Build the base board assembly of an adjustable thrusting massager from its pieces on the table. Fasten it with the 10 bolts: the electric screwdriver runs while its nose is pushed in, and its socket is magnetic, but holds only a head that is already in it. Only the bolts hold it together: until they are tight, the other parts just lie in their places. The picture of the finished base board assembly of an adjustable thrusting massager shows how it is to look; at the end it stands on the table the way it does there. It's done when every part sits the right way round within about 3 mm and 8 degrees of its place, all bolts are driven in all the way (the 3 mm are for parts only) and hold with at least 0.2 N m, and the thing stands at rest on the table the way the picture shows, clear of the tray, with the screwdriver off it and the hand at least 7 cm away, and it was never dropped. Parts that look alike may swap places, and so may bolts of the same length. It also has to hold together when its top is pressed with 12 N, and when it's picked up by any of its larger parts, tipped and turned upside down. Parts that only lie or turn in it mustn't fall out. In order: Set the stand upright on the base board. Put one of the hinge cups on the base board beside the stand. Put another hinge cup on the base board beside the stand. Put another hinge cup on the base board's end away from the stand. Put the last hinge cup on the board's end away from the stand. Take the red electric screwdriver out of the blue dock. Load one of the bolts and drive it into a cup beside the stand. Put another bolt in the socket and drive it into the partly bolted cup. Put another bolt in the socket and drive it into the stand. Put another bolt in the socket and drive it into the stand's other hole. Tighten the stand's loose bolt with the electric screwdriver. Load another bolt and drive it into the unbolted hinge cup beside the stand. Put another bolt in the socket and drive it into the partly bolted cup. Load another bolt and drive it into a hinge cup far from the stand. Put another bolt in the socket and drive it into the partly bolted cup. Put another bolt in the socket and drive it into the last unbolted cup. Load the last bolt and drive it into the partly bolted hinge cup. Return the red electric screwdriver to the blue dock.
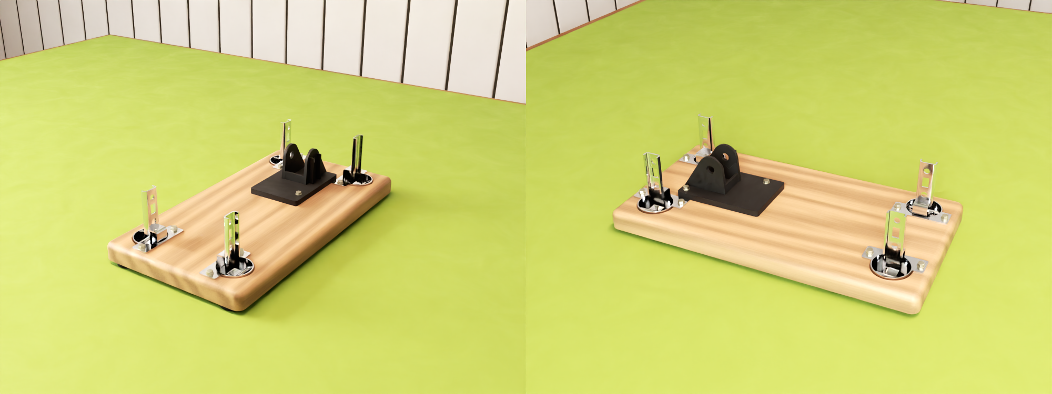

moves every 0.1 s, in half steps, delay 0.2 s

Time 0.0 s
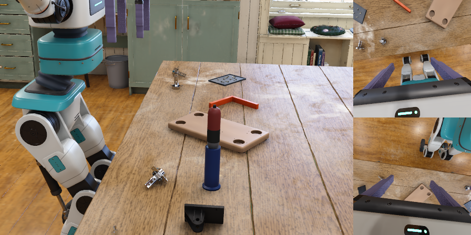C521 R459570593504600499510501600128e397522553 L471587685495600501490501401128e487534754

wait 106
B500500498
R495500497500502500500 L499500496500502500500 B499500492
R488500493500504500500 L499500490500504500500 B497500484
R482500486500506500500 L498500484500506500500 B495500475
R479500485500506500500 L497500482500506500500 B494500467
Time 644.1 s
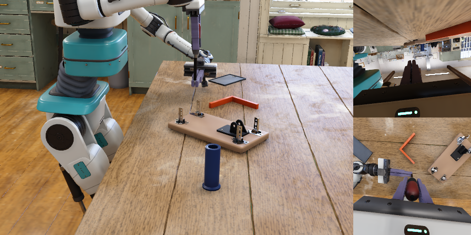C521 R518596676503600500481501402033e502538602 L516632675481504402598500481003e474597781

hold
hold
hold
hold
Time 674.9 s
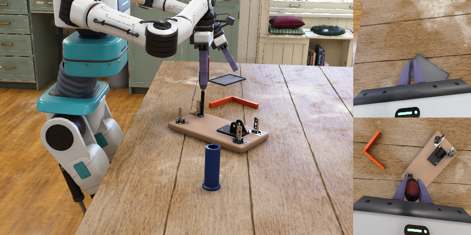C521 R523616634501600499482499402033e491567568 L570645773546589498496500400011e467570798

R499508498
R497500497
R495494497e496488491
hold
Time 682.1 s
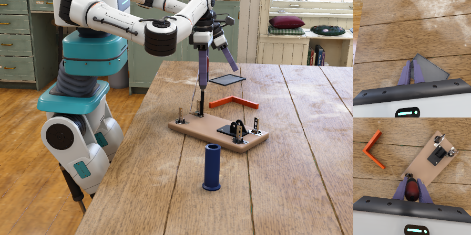C521 R523616634501600500482500402033e490566567 L570645773546589498496500400011e467569798

hold
hold
hold
hold
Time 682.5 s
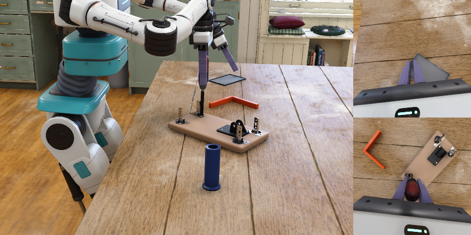C521 R523616634501600500482500402033e490566567 L570645773546589498496500400011e467569798

hold
hold
hold
hold
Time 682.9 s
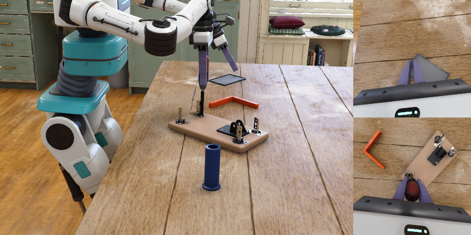C521 R523616634501600500482500402033e490566567 L570645773546589498496500400011e467569798

hold
hold
hold
hold
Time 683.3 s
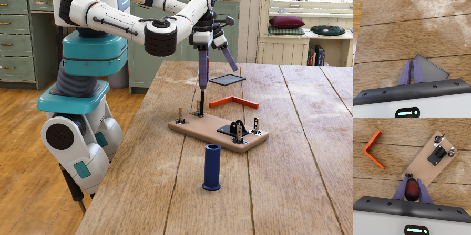C521 R523616634501600500482500402033e490566567 L570645773546589498496500400011e467569798

R501510498
hold
hold
hold
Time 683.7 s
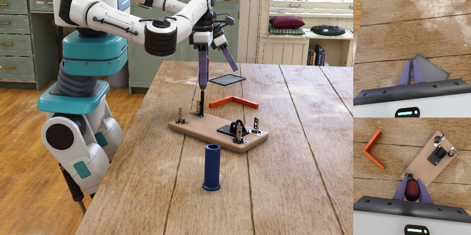C521 R523616634501600500482500402033e490566567 L570645773546589498496500400011e467569798

hold
hold
hold
hold
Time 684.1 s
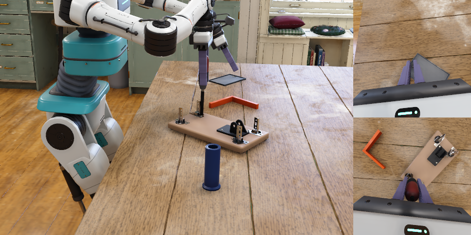C521 R523616634501600500482500402033e490566567 L570645773546589498496500400011e467569798

hold
hold
hold
hold
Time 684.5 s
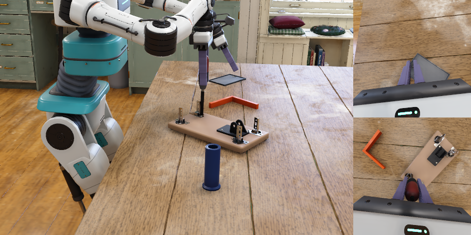C521 R523616634501600500482500402033e490566567 L570645773546589498496500400011e467569798

hold
hold
Re499520502
hold
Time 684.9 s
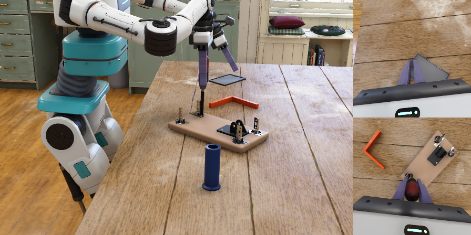C521 R523616634501600500482500402033e490566567 L570645773546589498496500400011e467569798

hold
R501508498
R501504498e499490496
R501500498e500480494
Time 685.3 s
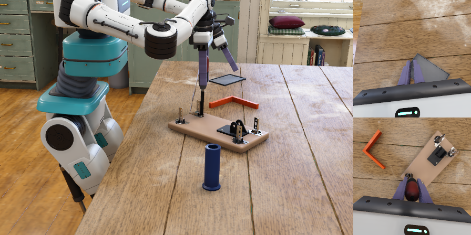C521 R523616634501600500482500402033e490568567 L570645773546589498496500400011e467570798

R501496498
R501492498e501482496
R501490498e501474496
R502484499
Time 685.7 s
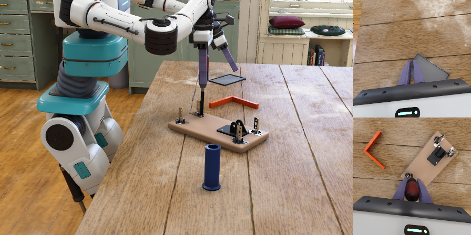C521 R523615633501600499482500402033e490565567 L570645773545589498496500400011e467570798

R502484499e502478499
R500488500
R499492502
hold
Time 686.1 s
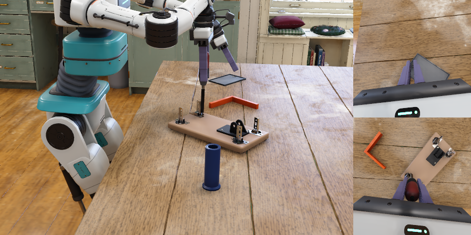C521 R523612633502600499482499402033e491560566 L570645773546589498496500400011e467569798

hold
hold
hold
hold
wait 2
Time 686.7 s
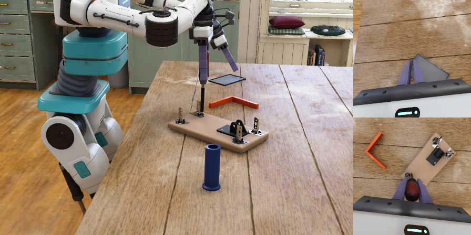C521 R523612633501600499482499402033e491560566 L570645773545589498496500400011e467569798

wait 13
R501502498501500498500
R503504497
R504504499
hold
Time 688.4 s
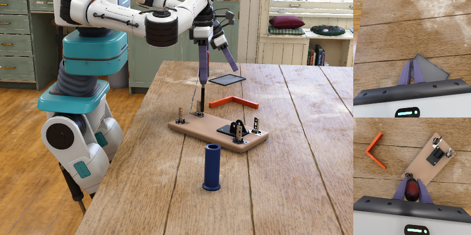C521 R523612633502600500482500402033e490560566 L570645773545589498496500400011e467569798

R501502502
R499502502
R497500503
R496500501
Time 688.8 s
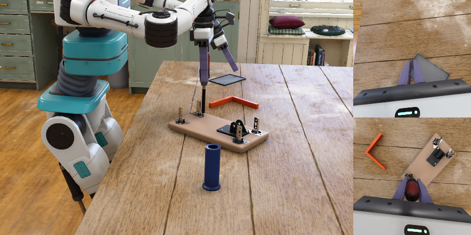C521 R523613633503600500482500402033e490560566 L570645773545589498496500400011e467569798

R497500497
hold
R499500496
R501500498
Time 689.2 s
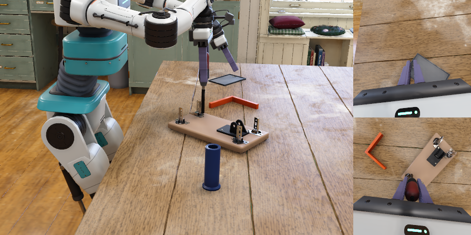C521 R523613633503600500482500402033e490560565 L570645773546589498496500400011e467569798

R504500499
hold
R502500501
R501500504
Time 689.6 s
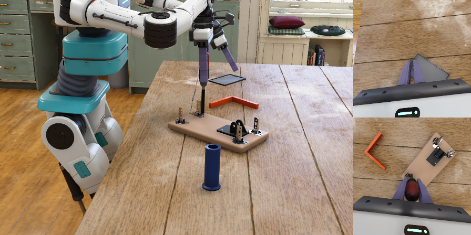C521 R523613633502600500482501402033e490561565 L570645773546589498496500400011e467569798

R499500502
hold
R498498499
hold
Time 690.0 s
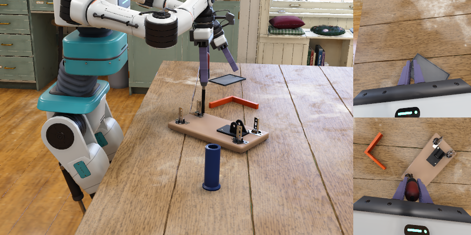C521 R523613633503600499482500402033e490560566 L570645773546589498496500400011e467569798

R504500501
R507500502
hold
R501500502
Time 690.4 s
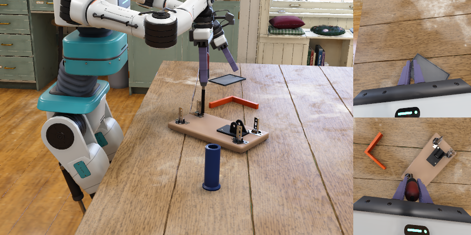C521 R523613633502600500482500402033e490560566 L570645773546589498496500400011e467569798

R497500503
R496500501
R496500499
R497500497
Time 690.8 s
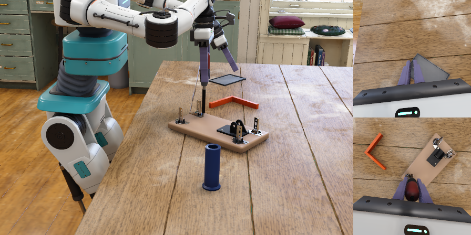C521 R523613634503600499482500402033e491560566 L570645773546589498496500400011e467569798

R501500496
hold
R504498499
R502500501
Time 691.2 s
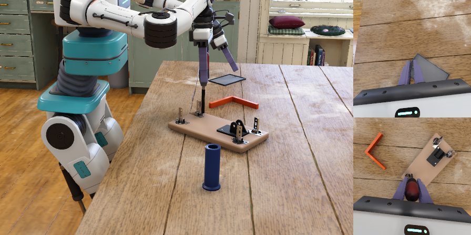C521 R523613633503600500482501402033e490561565 L570645773546589498496500400011e467569798

hold
R501498504
R499498502
hold
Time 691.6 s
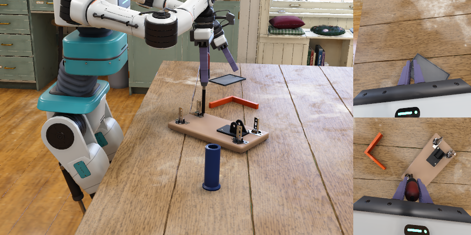C521 R523613633502600500482500402033e490560566 L570645773546589498496500400011e467569798

R498500501
hold
R499500498
hold
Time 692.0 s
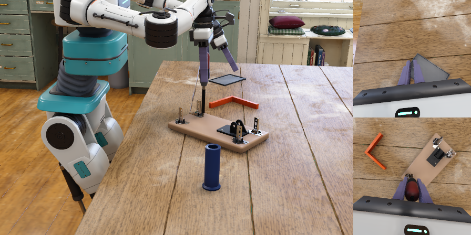C521 R523613633503600500482500402033e490560566 L570645773546589498496500400011e467569798

hold
R500500500
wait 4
Re500532506
hold
